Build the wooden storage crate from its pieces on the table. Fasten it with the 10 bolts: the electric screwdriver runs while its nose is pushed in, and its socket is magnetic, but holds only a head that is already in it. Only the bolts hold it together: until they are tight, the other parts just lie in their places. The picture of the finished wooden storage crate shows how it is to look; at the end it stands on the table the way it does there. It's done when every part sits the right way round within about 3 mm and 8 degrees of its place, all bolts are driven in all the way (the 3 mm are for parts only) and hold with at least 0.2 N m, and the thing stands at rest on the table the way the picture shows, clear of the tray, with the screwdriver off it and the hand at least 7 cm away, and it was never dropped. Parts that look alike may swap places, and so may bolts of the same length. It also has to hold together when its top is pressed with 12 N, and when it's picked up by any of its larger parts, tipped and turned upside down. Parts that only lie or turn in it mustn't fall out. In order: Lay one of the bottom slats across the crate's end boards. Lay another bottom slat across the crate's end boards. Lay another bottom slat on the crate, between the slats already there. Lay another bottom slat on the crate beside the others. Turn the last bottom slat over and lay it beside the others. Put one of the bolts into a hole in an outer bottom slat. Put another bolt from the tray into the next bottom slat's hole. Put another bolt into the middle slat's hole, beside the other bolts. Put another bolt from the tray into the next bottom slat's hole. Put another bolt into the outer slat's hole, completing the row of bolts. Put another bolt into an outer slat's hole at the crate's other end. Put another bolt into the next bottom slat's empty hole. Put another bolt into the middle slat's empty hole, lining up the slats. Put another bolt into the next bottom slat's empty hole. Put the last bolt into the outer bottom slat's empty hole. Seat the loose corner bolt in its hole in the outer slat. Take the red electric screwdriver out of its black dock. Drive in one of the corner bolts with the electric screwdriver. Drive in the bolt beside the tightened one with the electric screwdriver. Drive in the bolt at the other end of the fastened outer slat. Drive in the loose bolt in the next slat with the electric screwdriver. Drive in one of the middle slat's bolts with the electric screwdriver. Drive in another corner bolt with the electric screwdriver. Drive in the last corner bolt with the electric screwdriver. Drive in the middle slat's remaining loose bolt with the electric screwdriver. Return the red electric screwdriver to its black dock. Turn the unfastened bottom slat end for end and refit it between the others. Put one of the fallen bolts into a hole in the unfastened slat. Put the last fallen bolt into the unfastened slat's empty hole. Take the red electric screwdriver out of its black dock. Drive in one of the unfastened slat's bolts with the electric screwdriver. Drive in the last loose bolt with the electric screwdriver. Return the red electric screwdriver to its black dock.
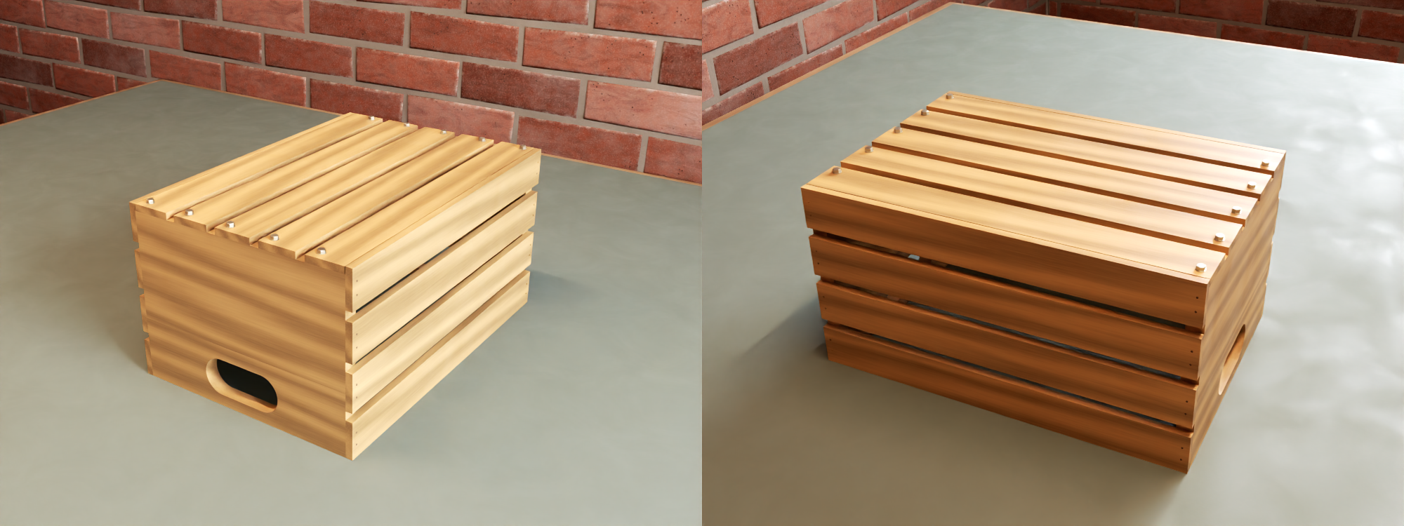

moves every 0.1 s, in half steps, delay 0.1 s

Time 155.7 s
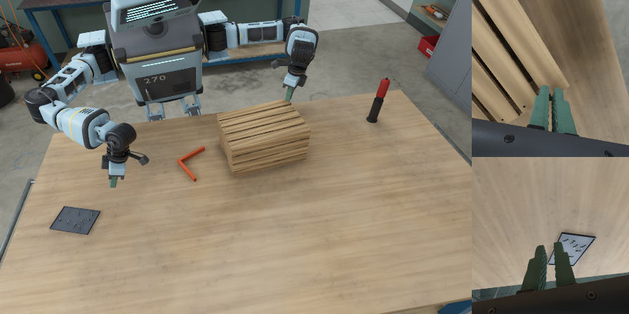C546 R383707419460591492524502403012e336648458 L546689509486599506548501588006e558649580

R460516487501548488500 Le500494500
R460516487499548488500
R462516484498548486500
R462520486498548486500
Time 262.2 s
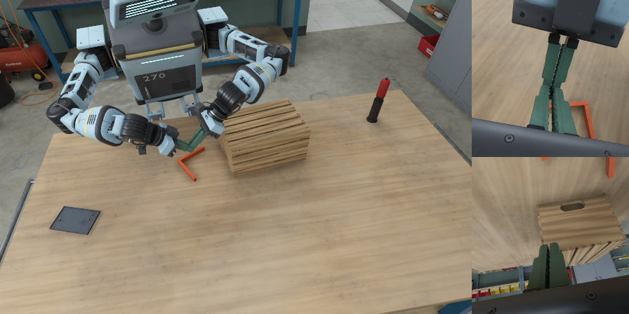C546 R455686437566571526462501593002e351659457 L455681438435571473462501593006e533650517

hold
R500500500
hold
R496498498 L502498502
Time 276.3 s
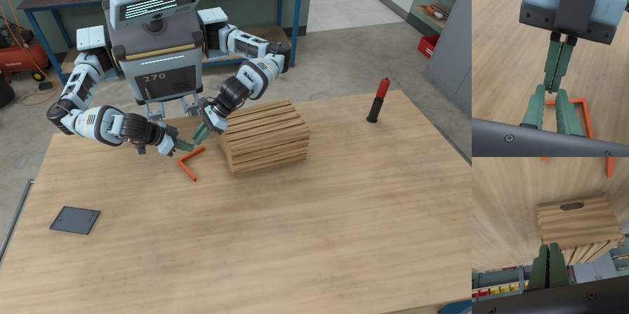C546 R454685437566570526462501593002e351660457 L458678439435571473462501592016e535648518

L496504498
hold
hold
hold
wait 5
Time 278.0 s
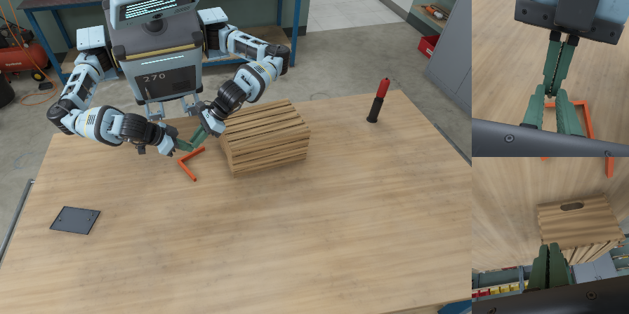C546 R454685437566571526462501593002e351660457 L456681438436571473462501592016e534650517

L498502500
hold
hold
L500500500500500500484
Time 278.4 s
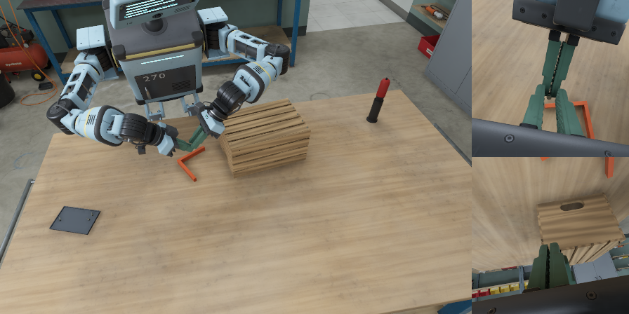C546 R454685437566571526462501593002e351660457 L455681438435571472462501592016e534649517

hold
hold
hold
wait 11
R500500498500500500515
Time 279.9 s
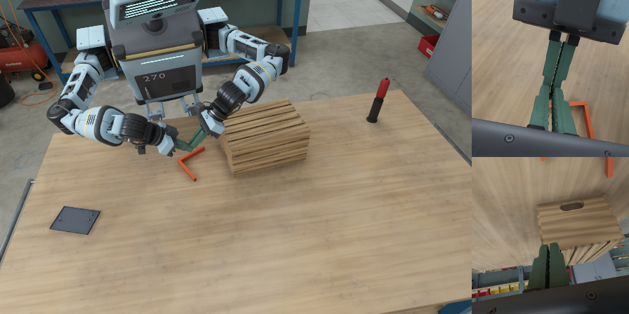C546 R454685437566571526462501593002e351660457 L455681438436571472462501592006e534649517

R500500498500500500514
hold
hold
R498498500
R485490496500502502500 L511490507502500498500
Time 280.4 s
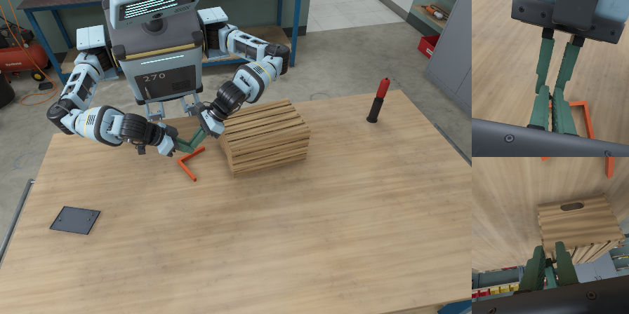C546 R454685437566571526462501593016e351660457 L455681438435571472462501592006e534649517

R466480488 L524480517502500496500
R441494477499508510500 L535486542506500485500
R418518467500514518500 L538502570513500472500
R407534463501518522500e438488507 L542506586514500464500e524450535
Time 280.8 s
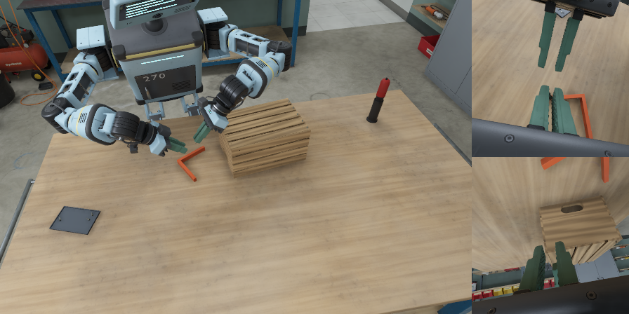C546 R447683434564573524465499594016e345658457 L460679443439575474462501592006e537646520

R403542463501520522494 L545508593515502460500
R403542463499520524500 L548508597517502460500
R403540463499520524500 L545506595517500460500
R403542463501520524500e455490515 L542508586516500462500e509464525
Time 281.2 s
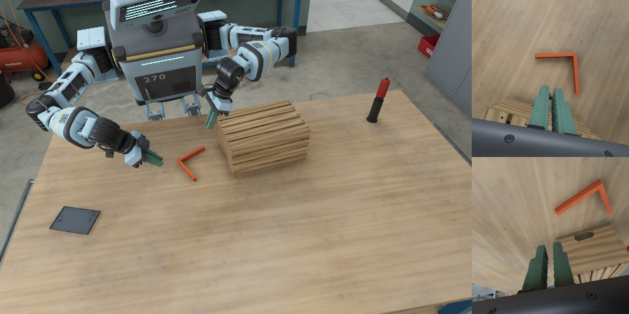C546 R426692426554583515480495598010e332656459 L470681463463591483463502593006e542637529

R403544463501520524500 L537510572514500468500
R403542463499520524500 L526516549512500479500
R403544463499520524500 L513526529507500487500
R403540463499520524500 L505526511
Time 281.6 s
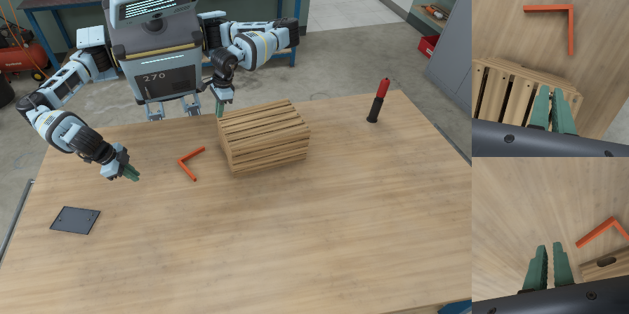C546 R404701418539592508497493600010e323655462 L477683479485599493462501593006e544632533

R403540463501520524500e477494509 L502526504
R403542465501520524500 L500516502
R403542465499520524500
R401542465499520526500
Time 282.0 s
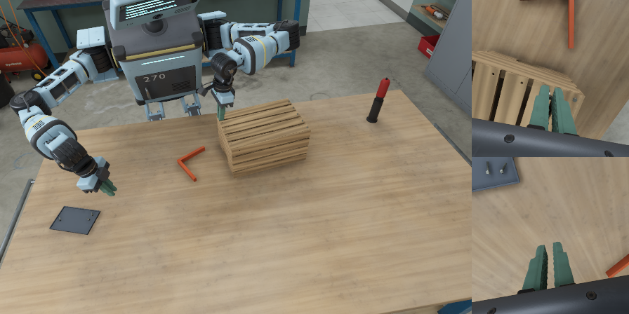C546 R382710410523597503513494599010e317655464 L478688480487599494463501593006e545634533

R404542467499520524500
R412544470499518522500e496502502
R424546473500516518500
R454542481499510512500
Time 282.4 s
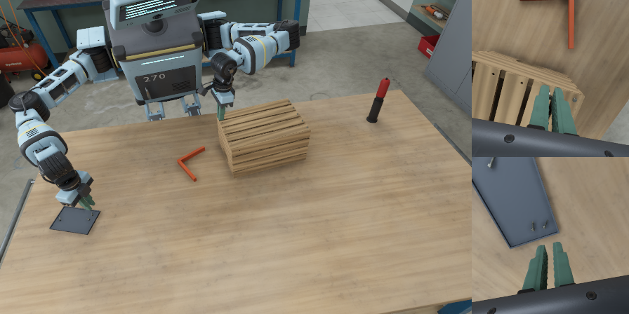C546 R361719403505600500529498596010e315656466 L478688480487599494463501593006e545634533

R481538494499504506500
R496522498
R500508500
hold
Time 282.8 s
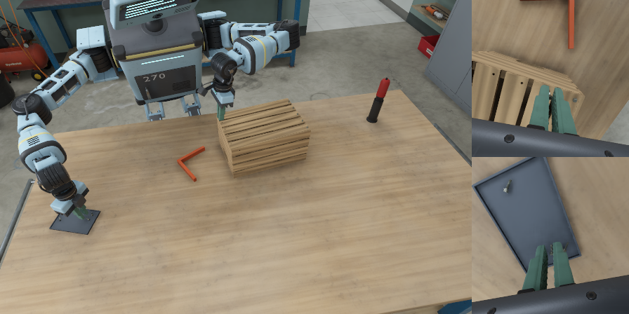C546 R355727400500600500533500594010e316659465 L478688480487599494463501593006e545634533

hold
hold
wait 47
L500504500
R500500500500500500505 L502510500
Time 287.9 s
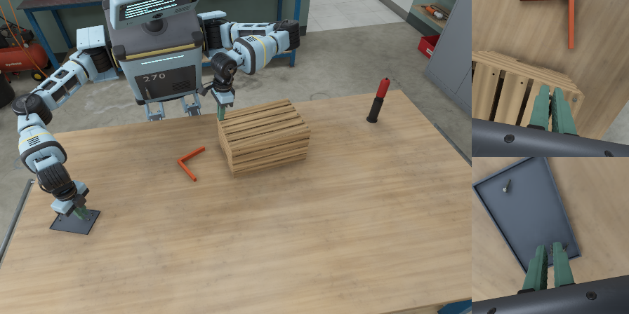C546 R355727400500600500533500594010e316659465 L478688480487599494463501593006e544634533

R500506500500492500500 L502510500
R500514498500484500500 L500506500
R500516498500480500497 L500504500
R500516498500480500500 L500504500
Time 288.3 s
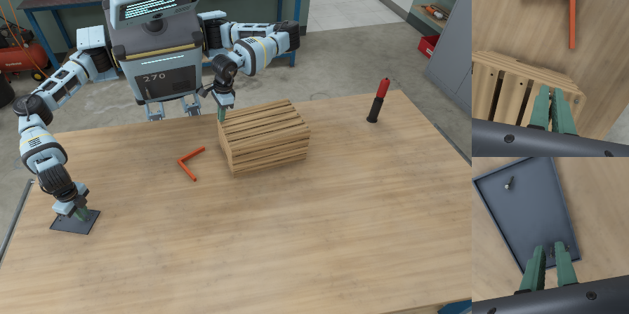C546 R355729400500600500525500597015e317660465 L478690480487599494463501593006e545634533

R500512498500488500500 L500504500
R500508500 L500504500
R500506502 L500504500
L500504500
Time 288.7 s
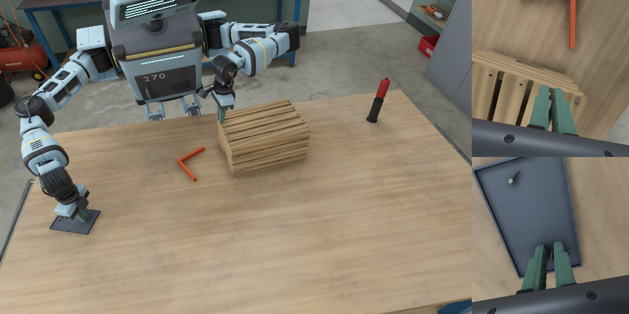C546 R355731400500600500518500598012e317661465 L478691480487599494463501593006e545635533

R500502500
hold
R500502500500500500488
hold
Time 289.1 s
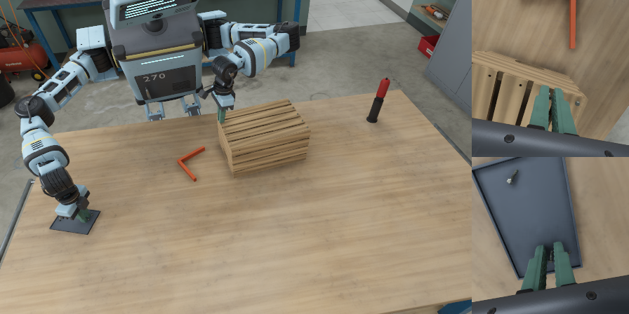C546 R355732400500600500518500598011e317661465 L478691480487599494463501593006e545635533

hold
hold
hold
hold
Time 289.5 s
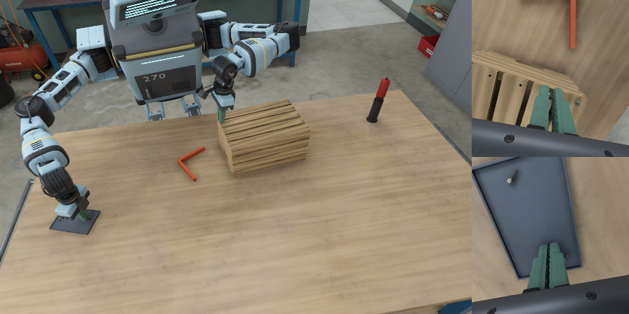C546 R355732400500600500518500598002e317661465 L478691480487599494463501593006e545635533

hold
hold
hold
hold
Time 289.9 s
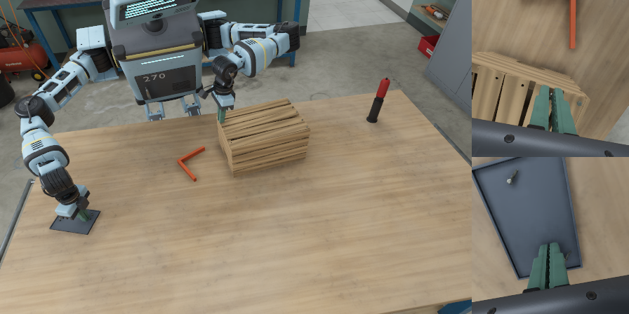C546 R355732400500600500518500598002e317661465 L478691480487599494463501593006e545635533

hold
hold
hold
hold
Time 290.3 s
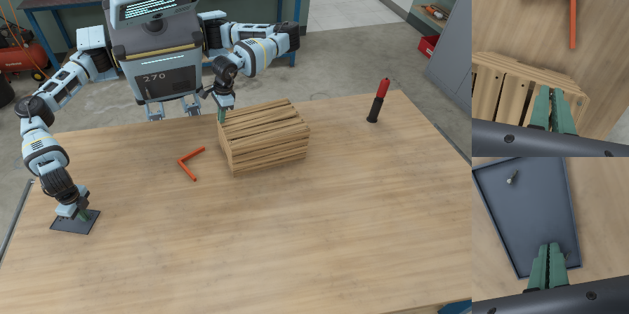C546 R355732400500600500518500598002e317661465 L478691480487599494463501593006e545635533

hold
hold
hold
hold
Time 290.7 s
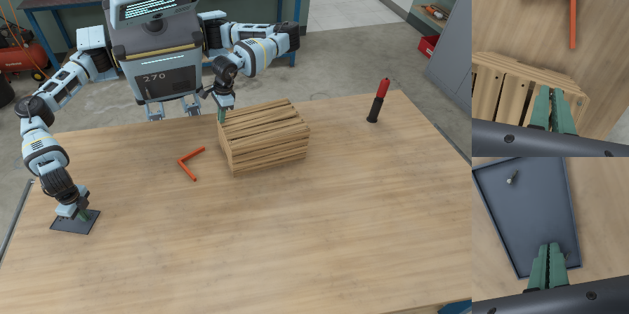C546 R355732400500600500518500598002e317661465 L478691480487599494463501593006e545635533

hold
hold
hold
hold
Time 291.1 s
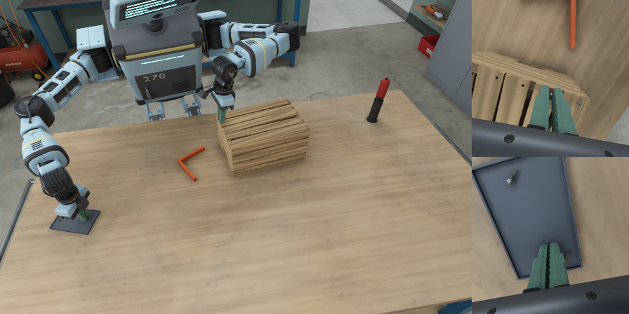C546 R355732400500600500518500598002e317661465 L478691480487599494463501593006e545635533

hold
hold
hold
hold
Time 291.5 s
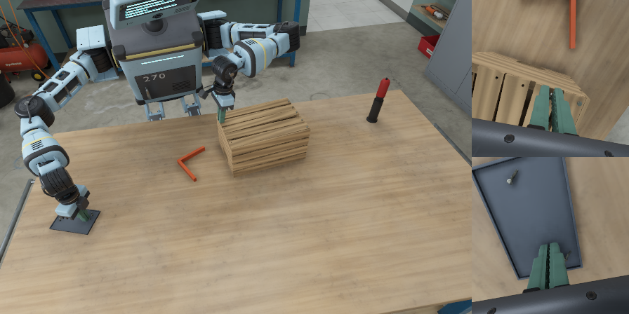C546 R355732400500600500518500598002e317661465 L478691480487599494463501593006e545635533

hold
hold
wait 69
L500502502
hold
